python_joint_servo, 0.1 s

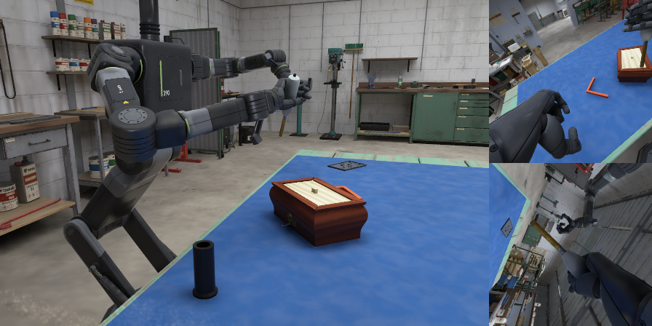R joints 56 40 -61 104 -33 18 26, 518 15 324, 80 60 -6, -56 78 28, 0, tips 18 64 116, 20 79 125, 4 44 122, -12 60 120, -28 86 110. L joints 94 91 -86 122 92 -57 26, 394 332 276, -4 -25 -97, -98 18 0, 16, tips 17 -25 107, 17 -69 107, 6 -43 74, -10 -40 66, -22 -39 59. Torso joints 306. Base. Camera 740 -1065 401, -35 91 -24, 93 36 -1
right.servo_j([0.969, 0.694, -1.060, 1.813, -0.584, 0.307, 0.446])
right.gripper.move(0.000)
right.move_thumb(0.018, 0.064, 0.116)
right.move_index(0.020, 0.079, 0.125)
right.move_middle(0.004, 0.044, 0.122)
right.move_ring(-0.012, 0.060, 0.120)
right.move_little(-0.028, 0.086, 0.110)
left.servo_j([1.647, 1.584, -1.494, 2.121, 1.606, -0.987, 0.454])
left.gripper.move(0.016)
left.move_thumb(0.017, -0.025, 0.107)
left.move_index(0.017, -0.069, 0.107)
left.move_middle(0.006, -0.043, 0.074)
left.move_ring(-0.010, -0.040, 0.066)
left.move_little(-0.022, -0.039, 0.059)
torso.move(0.306)
base.move(0.000, 0.000, 0.000)

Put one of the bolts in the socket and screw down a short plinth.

right.servo_j([0.977, 0.697, -1.068, 1.814, -0.583, 0.304, 0.454])
right.move_thumb(0.020, 0.088, 0.100)
right.move_index(0.020, 0.074, 0.126)
right.move_middle(0.006, 0.034, 0.117)
right.move_little(-0.027, 0.086, 0.110)
left.servo_j([1.647, 1.585, -1.494, 2.121, 1.607, -0.987, 0.454])
left.move_middle(0.006, -0.044, 0.074)
left.move_little(-0.021, -0.040, 0.059)
base.move(0.036, 0.047, 0.000)
